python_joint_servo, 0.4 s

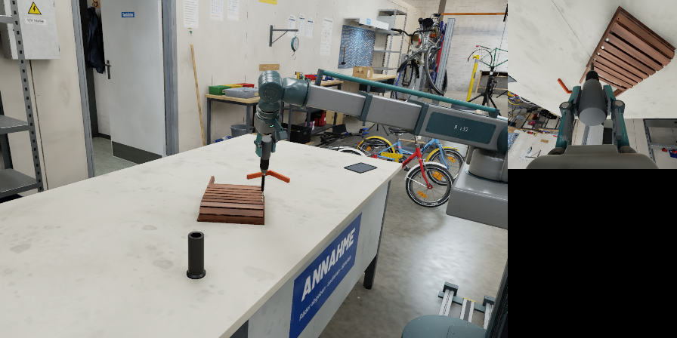R joints -40 100 149 149 -25 -101 63, 679 396 231, 23 -35 -91, 50 84 -20, 36. Torso joints 580. Base. Camera 84 1383 540, 51 -80 -31, -83 -55 4
arm.servo_j([-0.692, 1.741, 0.149, 0.149, -0.439, -1.768, 1.105])
arm.gripper.move(0.036)
torso.move(0.580)
base.move(0.000, 0.000, 0.000)

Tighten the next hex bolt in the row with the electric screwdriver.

arm.servo_j([-0.693, 1.745, 0.149, 0.149, -0.443, -1.772, 1.103])
arm.gripper.move(0.027)
